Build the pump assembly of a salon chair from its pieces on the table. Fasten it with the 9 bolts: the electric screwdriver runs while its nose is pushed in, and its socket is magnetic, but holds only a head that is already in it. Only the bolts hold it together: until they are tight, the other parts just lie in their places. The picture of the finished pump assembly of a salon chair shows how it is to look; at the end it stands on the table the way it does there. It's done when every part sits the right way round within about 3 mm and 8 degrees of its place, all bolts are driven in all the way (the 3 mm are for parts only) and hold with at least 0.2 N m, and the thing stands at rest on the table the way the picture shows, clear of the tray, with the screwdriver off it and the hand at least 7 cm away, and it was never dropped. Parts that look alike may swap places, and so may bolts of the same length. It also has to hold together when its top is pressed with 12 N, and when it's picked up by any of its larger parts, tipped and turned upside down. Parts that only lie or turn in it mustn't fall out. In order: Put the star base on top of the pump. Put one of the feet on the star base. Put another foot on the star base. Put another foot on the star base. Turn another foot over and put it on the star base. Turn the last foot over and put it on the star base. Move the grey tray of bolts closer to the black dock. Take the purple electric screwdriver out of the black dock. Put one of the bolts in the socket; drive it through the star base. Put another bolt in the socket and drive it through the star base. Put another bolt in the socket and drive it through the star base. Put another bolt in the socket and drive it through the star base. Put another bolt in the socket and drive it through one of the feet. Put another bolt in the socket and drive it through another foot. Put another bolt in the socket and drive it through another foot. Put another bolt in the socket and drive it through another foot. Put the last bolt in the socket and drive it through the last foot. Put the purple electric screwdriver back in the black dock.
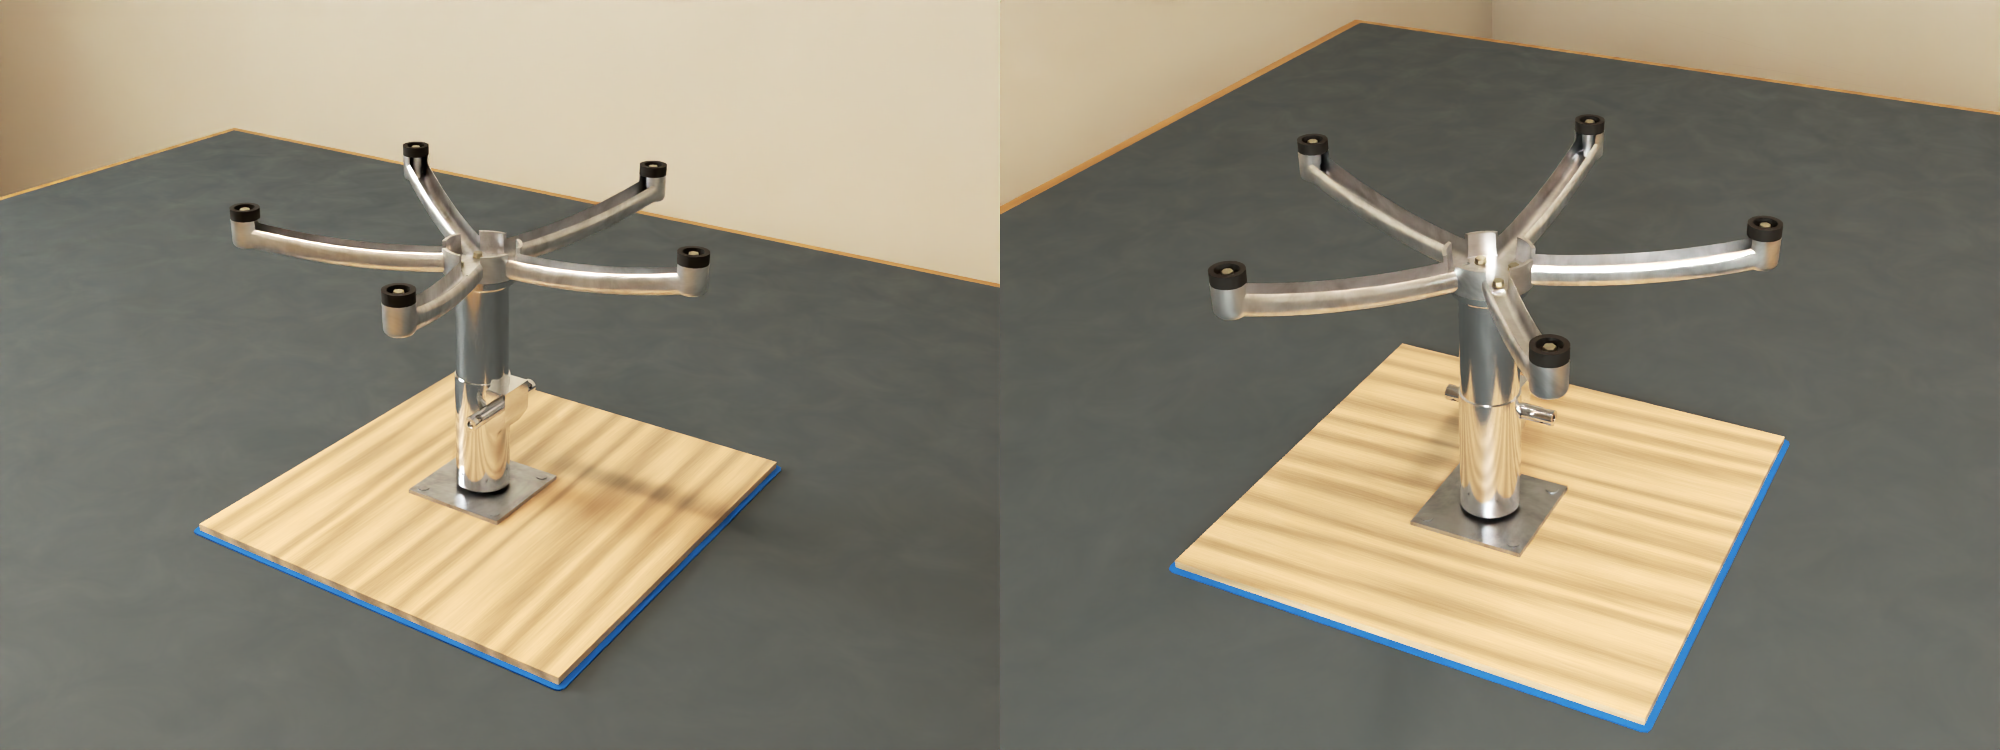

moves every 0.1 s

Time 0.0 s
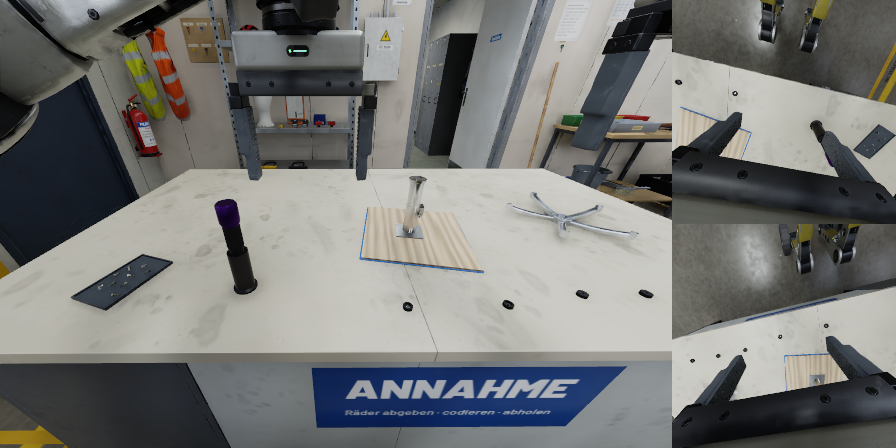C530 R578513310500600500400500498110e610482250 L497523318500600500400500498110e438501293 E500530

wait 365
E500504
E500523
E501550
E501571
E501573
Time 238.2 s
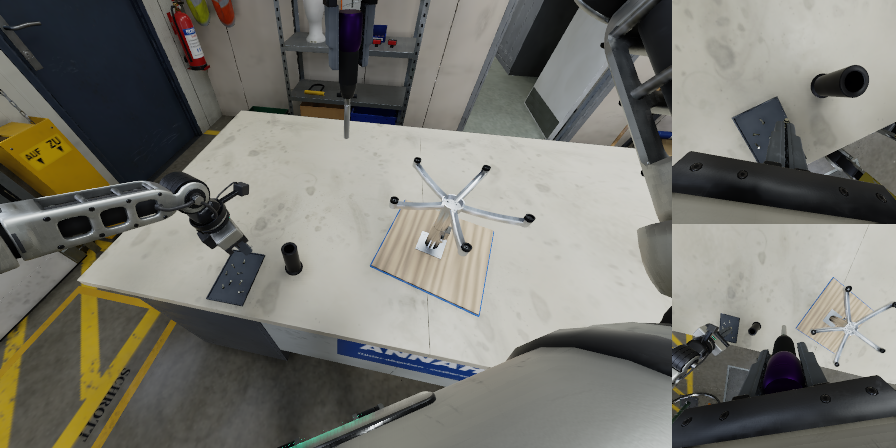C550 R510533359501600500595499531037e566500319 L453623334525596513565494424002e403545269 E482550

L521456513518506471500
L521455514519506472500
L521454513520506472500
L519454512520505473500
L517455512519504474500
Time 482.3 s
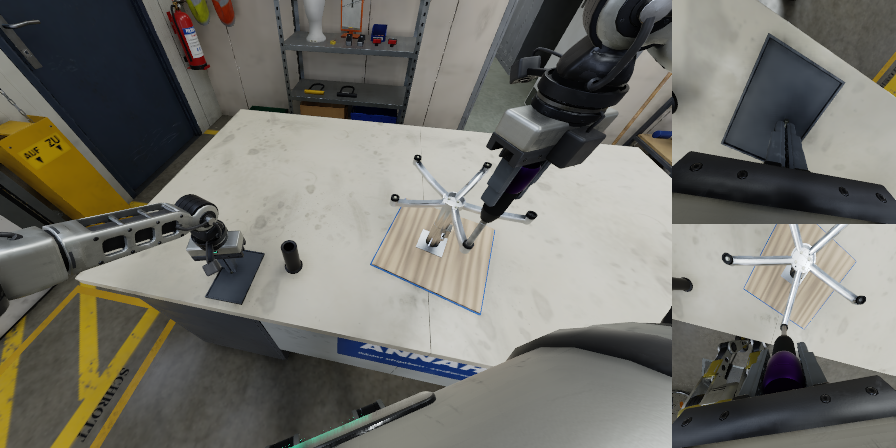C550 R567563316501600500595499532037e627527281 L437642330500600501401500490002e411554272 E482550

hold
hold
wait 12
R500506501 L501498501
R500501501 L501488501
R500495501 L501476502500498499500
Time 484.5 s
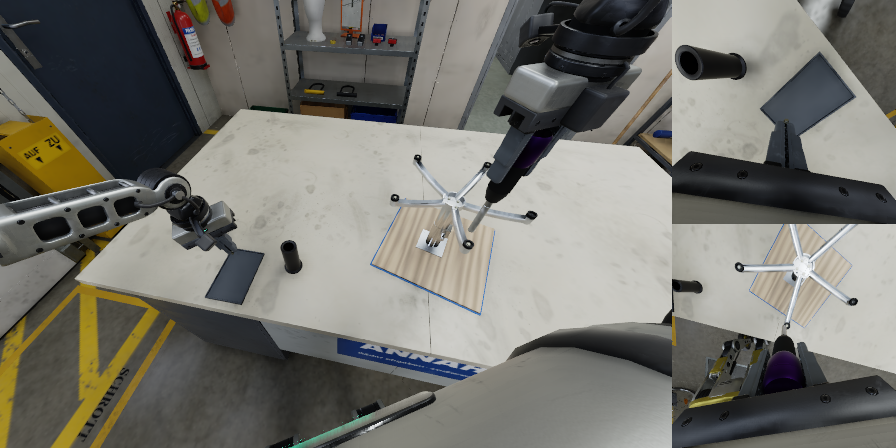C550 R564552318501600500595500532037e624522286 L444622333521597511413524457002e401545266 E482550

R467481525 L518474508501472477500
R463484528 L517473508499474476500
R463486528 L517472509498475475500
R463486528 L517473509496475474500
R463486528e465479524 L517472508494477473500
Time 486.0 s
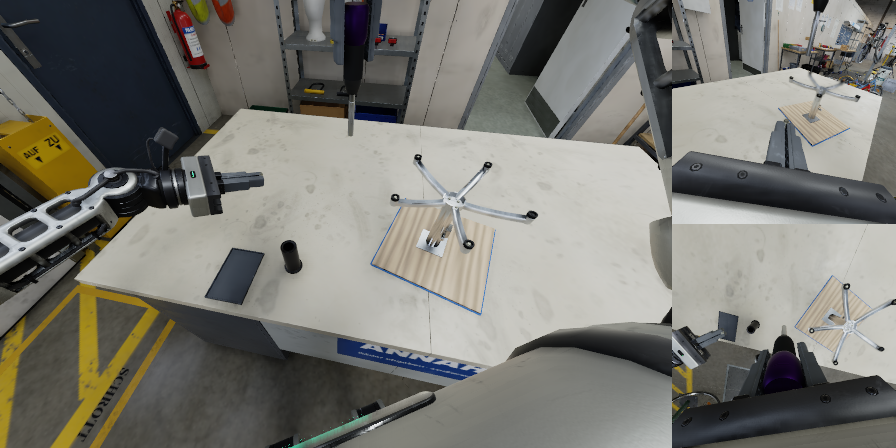C550 R512531358501600500595500532037e567497317 L469577345586523546546505411002e396560252 E482550

L503494502497498493500
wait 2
R500499500
hold
L500500499
hold
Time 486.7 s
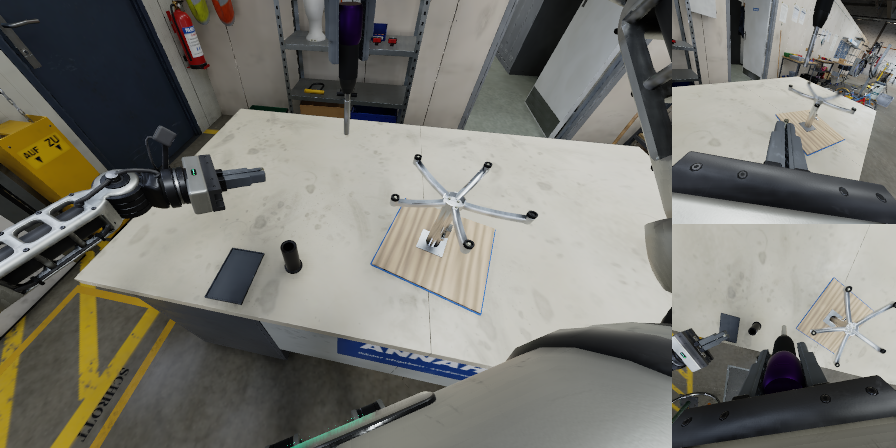C550 R510532359500600500595500532037e566497318 L470576345586519547547500412002e397561252 E482550

hold
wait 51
R499499500 L501500501
R493502502 L508500504e503497507
R485506505 L517499509
R483509505 L526499515
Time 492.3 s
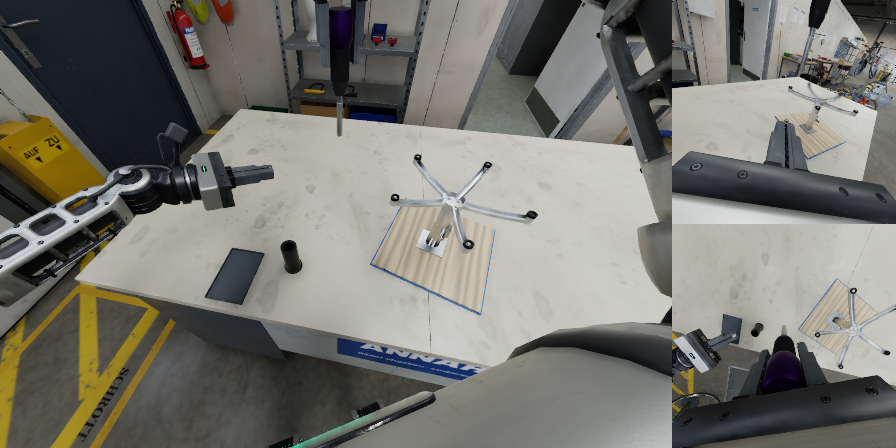C550 R506533360501600500595500532037e562497318 L475576348587519546547500412002e399560255 E482550

R485510504 L533500518
R492509502 L536500518
R497508501 L536500518
R500505500 L532500517
L529500515
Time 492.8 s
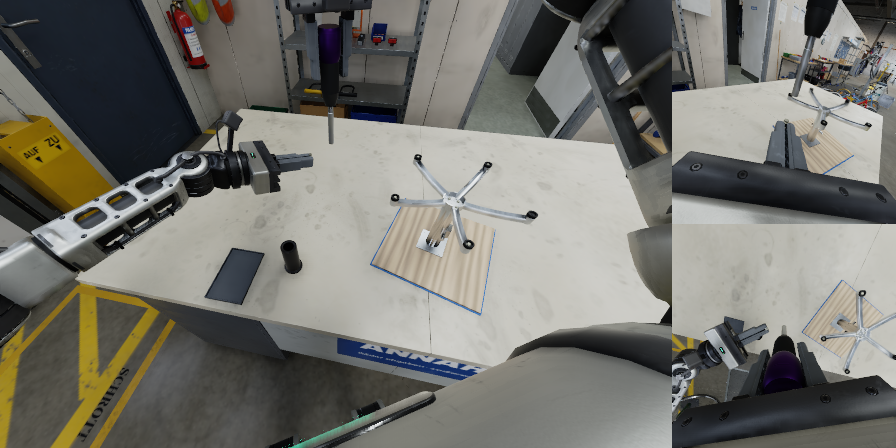C550 R503538361501600500595500532037e559500319 L494576358587519546547500412002e411561268 E482550

L523500512
L519499509
L514500507
L510500505
hold
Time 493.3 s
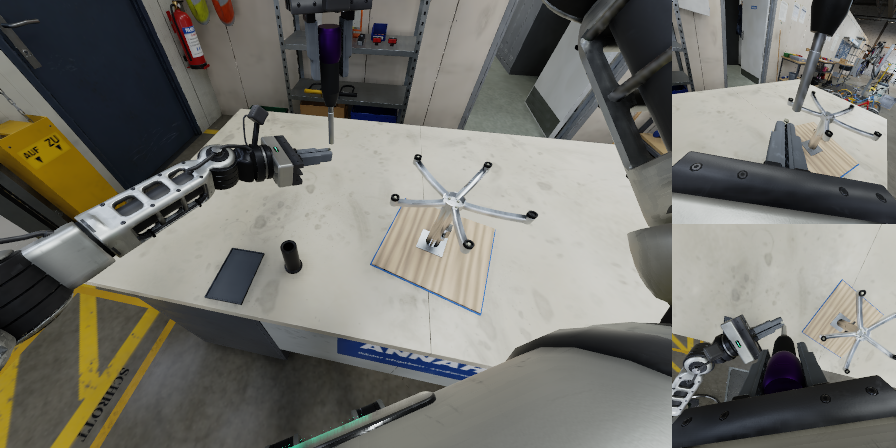C550 R503538361501600500595500532037e559500319 L503576363587519546547500412002e419560274 E482550

L501499500
hold
hold
hold
hold
hold
hold
hold
hold
L500500500
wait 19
R499502502
R497505505
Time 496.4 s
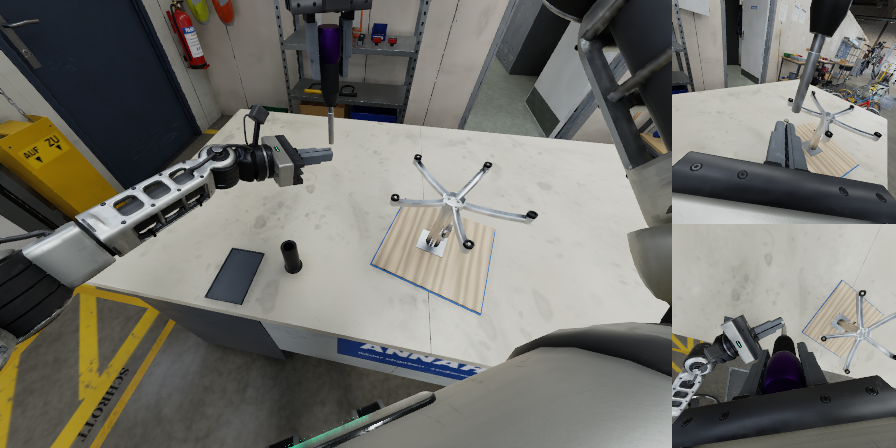C550 R503538361500600500595500532037e559500319 L503576363586519547547500412002e420560274 E482550

R497507505
R499506503
R500504501
R500503500500501500500
R500502500500514500500
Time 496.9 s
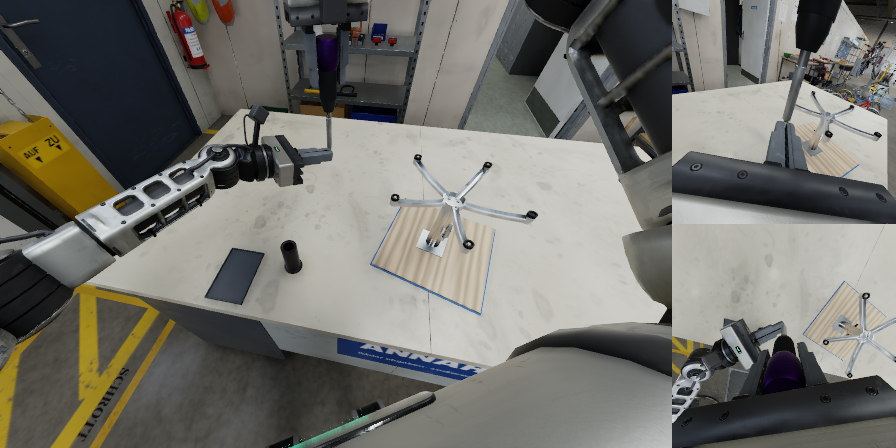C550 R502542363500600500595500531037e558501320 L503576363586519547547500412002e420560274 E482550

R500500501500533500500e500495498
R499499500500545500500 L500499500
R498500498500548500500
R499500498501548500500
R501499498500546501500
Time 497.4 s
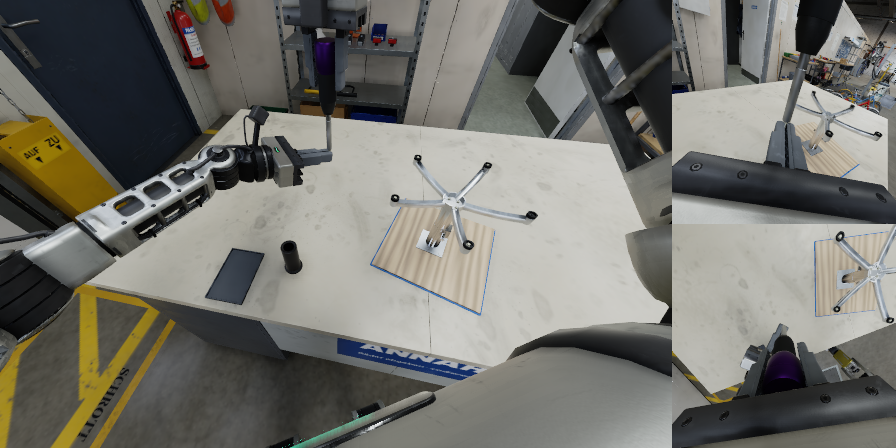C550 R502542363501600500589499455037e558499319 L502576363586519547548500412002e420561274 E482550

R502499499500518501500
R502500500500480501500
R501500502499458500500
R499500503500452500500
R498500501501451500500
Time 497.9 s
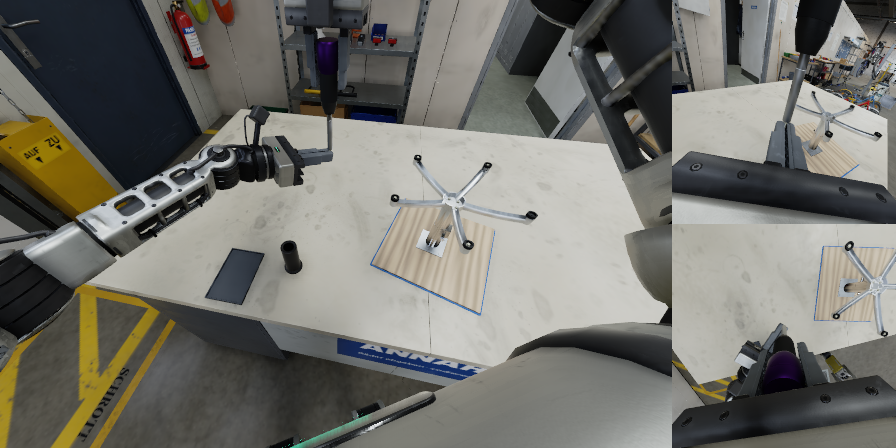C550 R502542363500600499599500485037e558501320 L503576363586519547548500412002e420560274 E482550

R497499499501450500500
R499499498501449500500
R500499498500449501500
R501499499500450501500e502501500
R501499500500450501500
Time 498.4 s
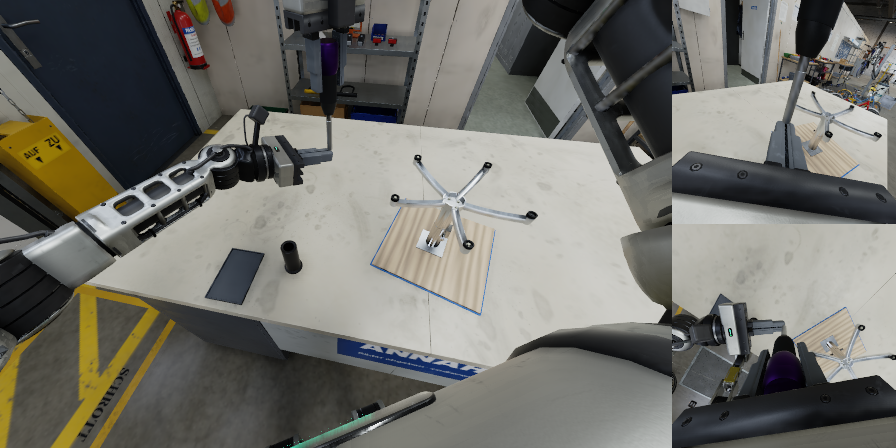C550 R502542362500600501569499572037e559502320 L503576363586519547548500412001e419560274 E482550

R500498501500453500500
R499498501500458500500
R499499500500486500500
R500500500501524500500
R500500500501545501500
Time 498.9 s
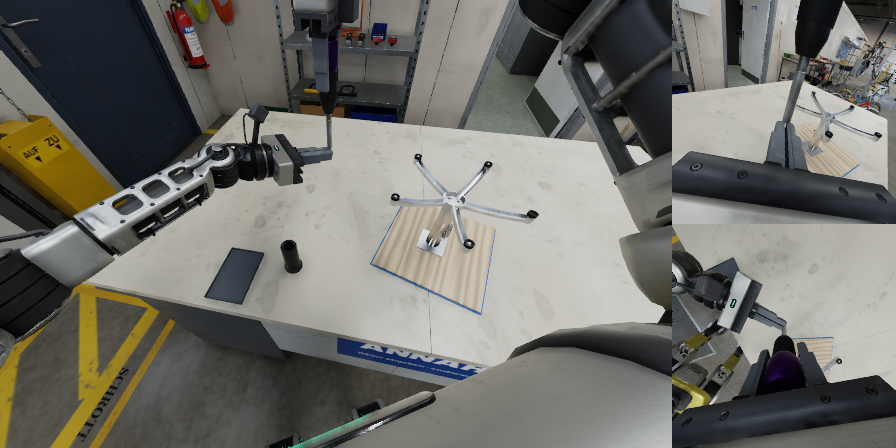C550 R502542363500600500539500592037e558503321 L502575363586519547548500412001e419560274 E482550

R500499500500550501500
R500499500500548500500
R500499500500546500500
R500500500500532500500e500495498
R500499500500513500500
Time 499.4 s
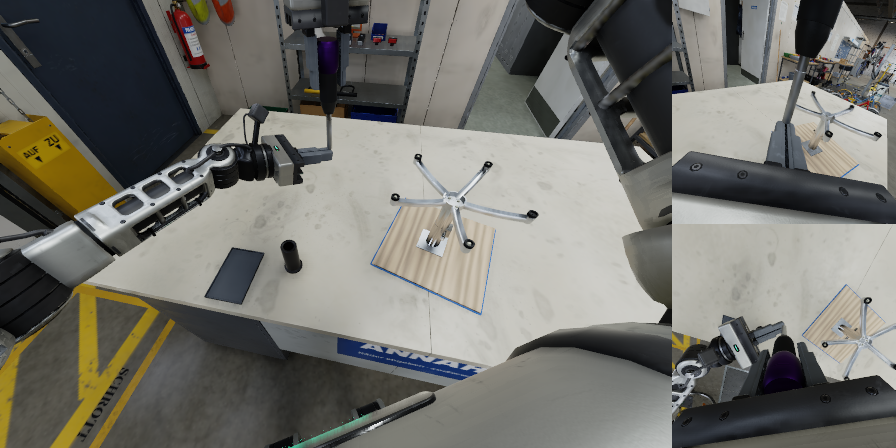C550 R502542363500600500594500534037e558501320 L503575363586519547547500412001e419560274 E482550

R500499500501503500500
hold
hold
hold
hold
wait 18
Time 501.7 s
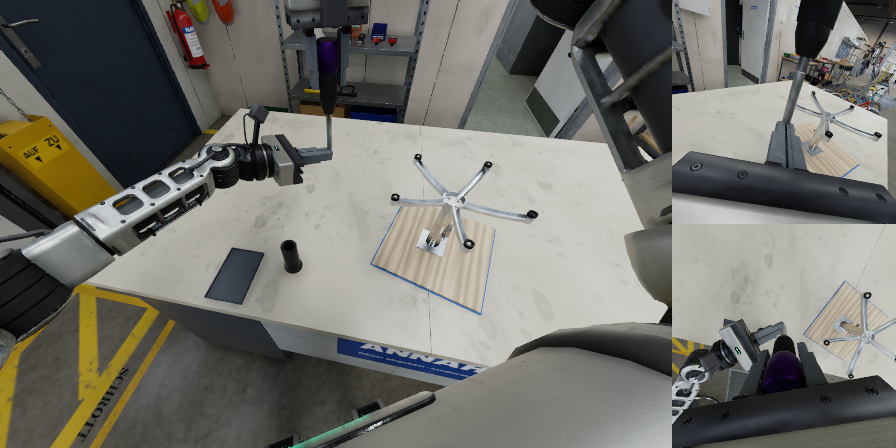C550 R502542363500600500595500531037e558501320 L503575363586519547548500412000e420560274 E482550

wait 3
L500500500501500500515
L500500500501500500509
hold
hold
L499500499
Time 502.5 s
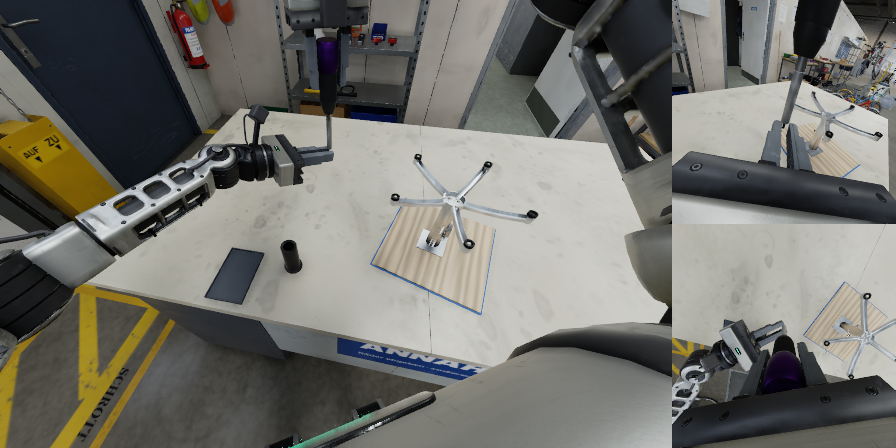C550 R502542363500600501595500531037e559501320 L503575363586519547547501412009e420560274 E482550

L491502495
L481505490
L470503484
L461498479499501501500
R509501500498499501500 L458498475498501504500e463488475
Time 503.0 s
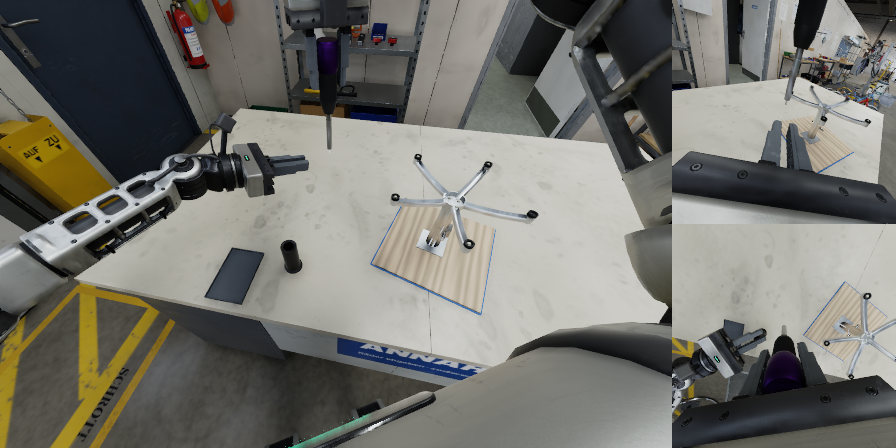C550 R502542363500600500595500532037e559501320 L488576355586520546547500412009e409561266 E482550

R522504500497499502500 L458499473498501507500
R536507501496498503500 L460501471496501511500
R545508501496498504500 L460502469494501515500
R548507500496498504500 L460503469493501516500
R549507499496498504500 L460504468493501517500e476465475
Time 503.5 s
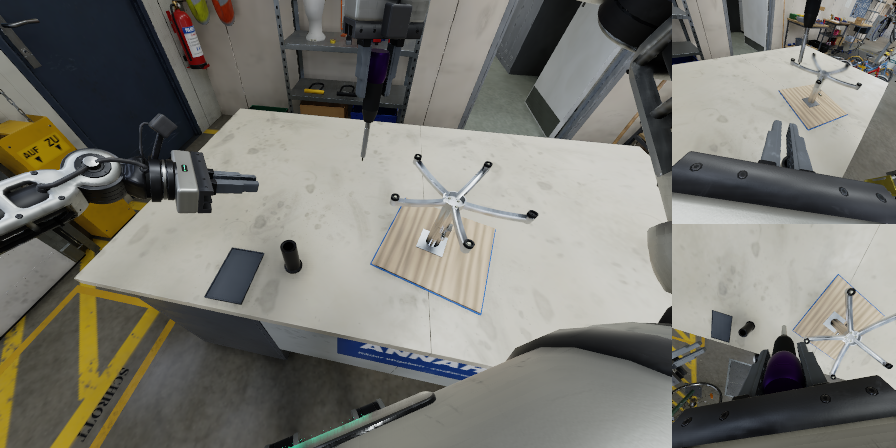C550 R524547363493600493593509535037e577505319 L465577338579545543546503411009e391547252 E482550

R549507497497498504500 L459504468493502517500
R549507496499499503500 L458503468493502517500
R549506494500499502500 L459503467493502517500
R549505491500499502500 L459503467493502517500
R549505489 L458503467492502517500
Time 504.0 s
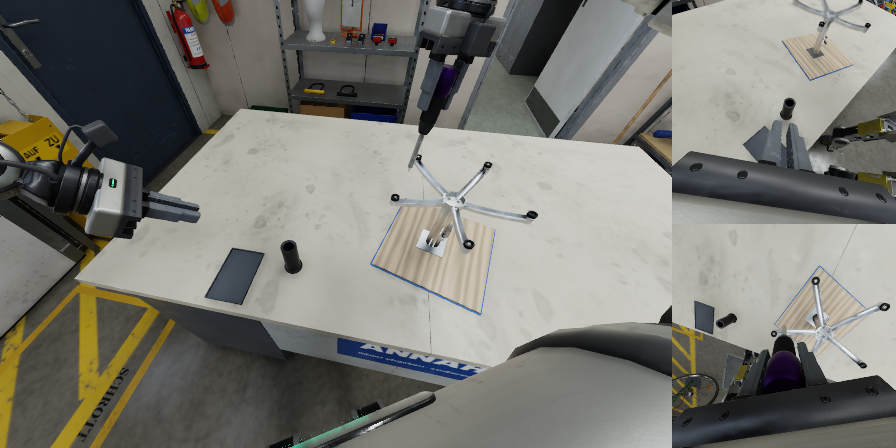C550 R552551360488599491592514536037e599512311 L443579320561572533542506409009e382534237 E482550

R549504487500501501500 L457502467492502517500e493483475
R548503486501501500500 L457502467492502517500
R547503484502501499500 L457502467492502517500
R546502481502501498500 L457503467492502517500
R546500479502501497500 L456502468492503517500
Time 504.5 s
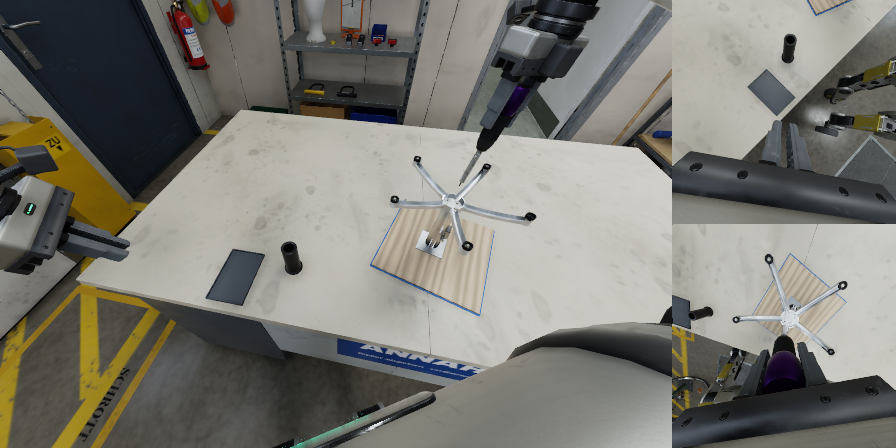C550 R578554351489599495593512535037e617519296 L419582301536591520537505407009e379529222 E482550

R546498478502502497500 L456501468492503517500
R545497477502502496500 L456501468492502517500
R541497476502502495500 L459501469492502516500
R536496476502502495500e512517476 L463500472493502514500
R526497481501501496500 L472499479494502511500e501500489
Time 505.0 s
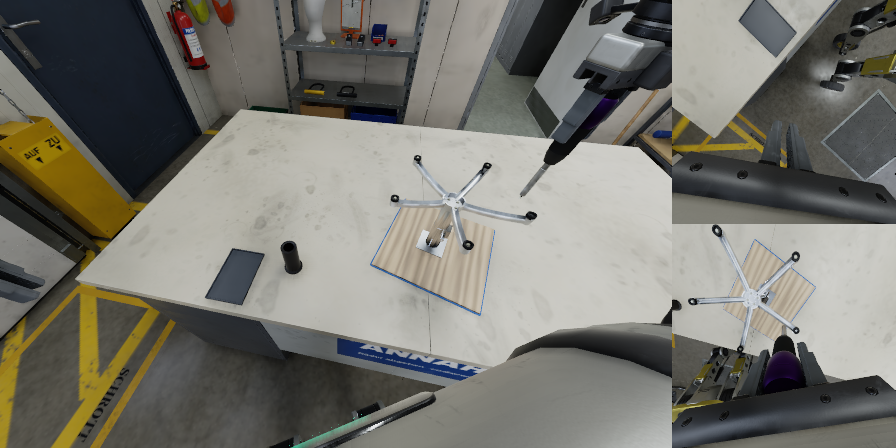C550 R601552339497600499595503532037e627526280 L398581285510599506533502406009e379527211 E482550

R517498488 L481499487496501507500
R513499492500500498500 L486499491497501505500
R511501493500501498500e503500490 L487501490497501505500
R506504495 L489499491498500505500e500500496
R502507498500500499500e502498494 L492500494498500503500
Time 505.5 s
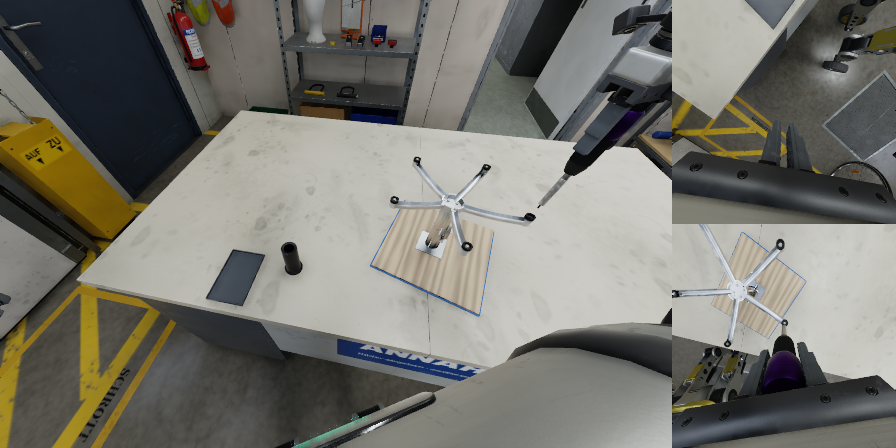C550 R606555335500600500595500531037e629529274 L391582279501600500532500405009e379527208 E482550

L496500497e500503499
Re500497498
Le500504500
Re500497498
Le500503500
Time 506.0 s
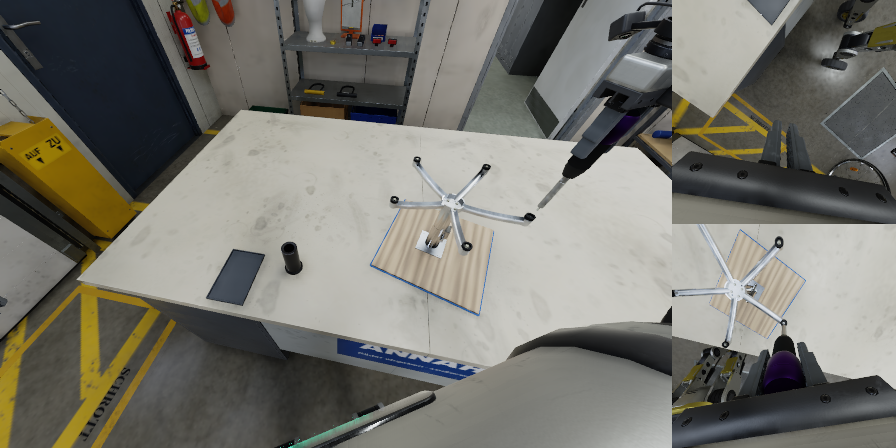C550 R606556335500600500595500532037e630531273 L390582279500600500531500405009e379529208 E482550

Re500497498
Le500504500
Re500497498
Le500503500
Re500497498
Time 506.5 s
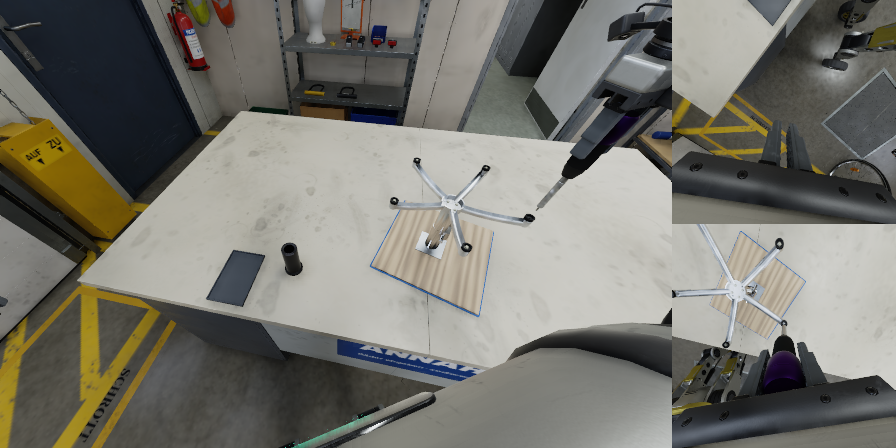C550 R606556335500600500595500532037e630530274 L390582279500600499531499405009e379528208 E482550

Le500504500
Re500497498
Le500503500
Re500497498
Le500504500
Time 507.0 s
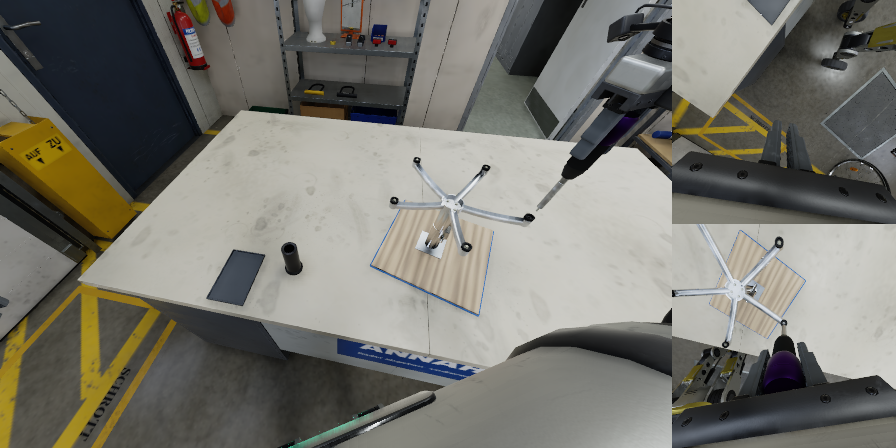C550 R606557335500600500595500532037e630531273 L390583279500600500531500405009e379529208 E482550

Re500497498
Le500503500
Re500497498
Le500504500
Re500497498
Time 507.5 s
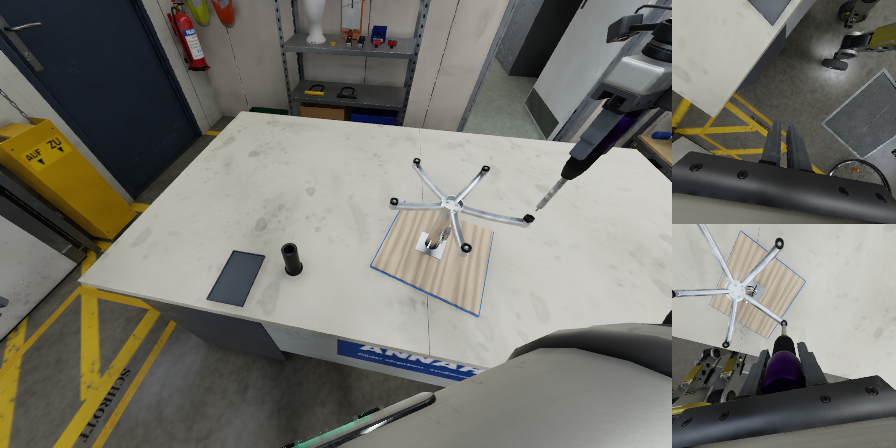C550 R606557335500600499595500532037e630530274 L390583279500600499531499405009e379528208 E482550

Le500504500
Re500497498
Le500504500
Re500497498
hold
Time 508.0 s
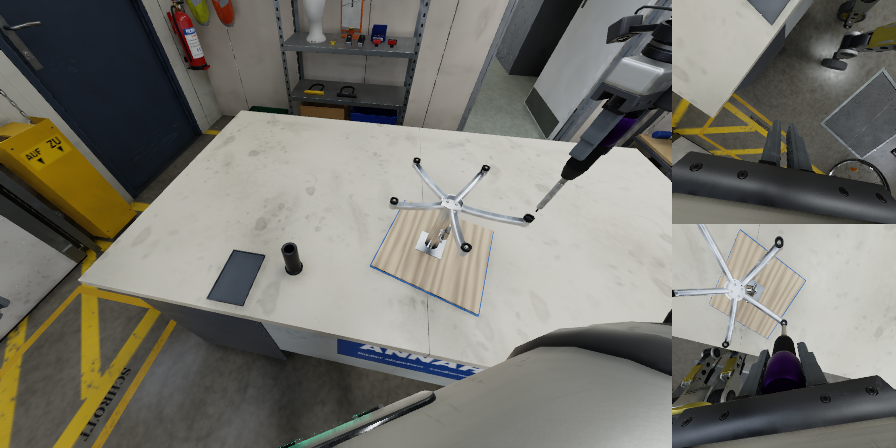C550 R606558335500600500595500532037e630532273 L390584279500600500531500405009e379530208 E482550

hold
hold
hold
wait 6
R500501500
R500505500
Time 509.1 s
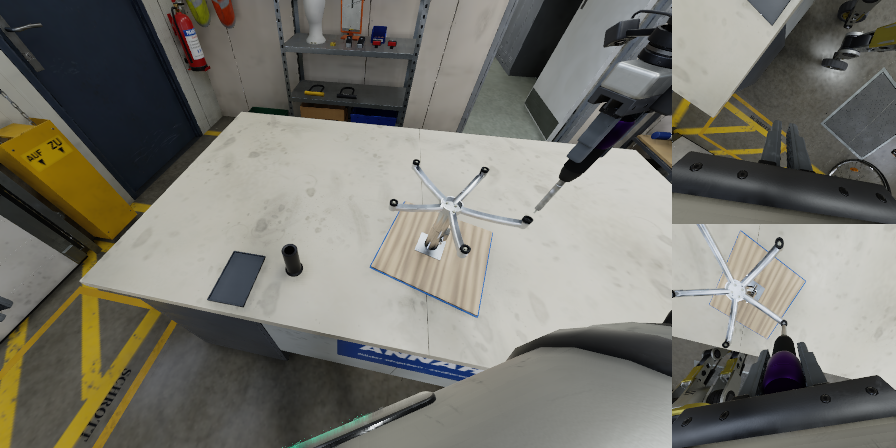C550 R606558335500600500595500532037e630531273 L390584279500600500531500405009e379529208 E482550

R500508500
R500509500
R500508500
R499506500
R499503500
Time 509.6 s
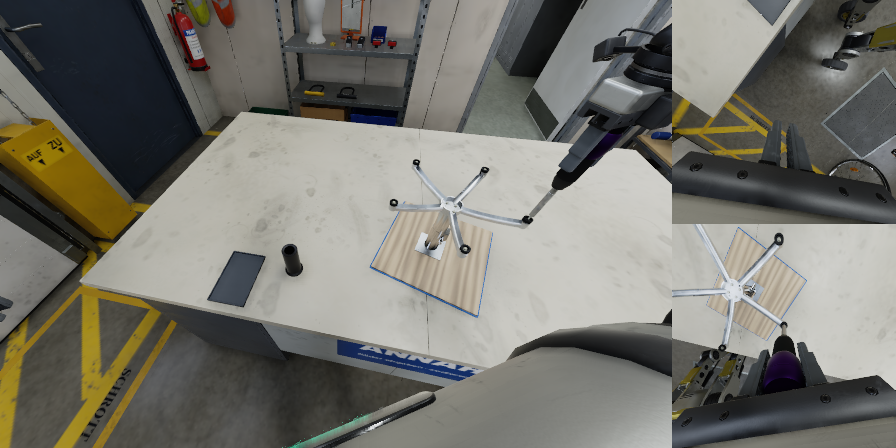C550 R606563335500600500595500532037e630532272 L390584279500600500531500405009e379529208 E482550

R500502500
R500502500
R500502500
hold
hold
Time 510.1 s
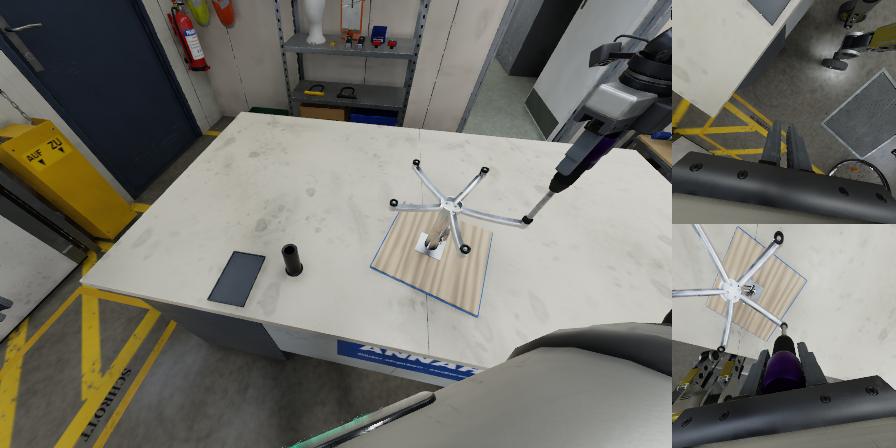C550 R606564335500600500595500532037e630532271 L390584279500600500531499405009e379529208 E482550

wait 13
R500499499
R500500499
hold
R500500499
R500501500
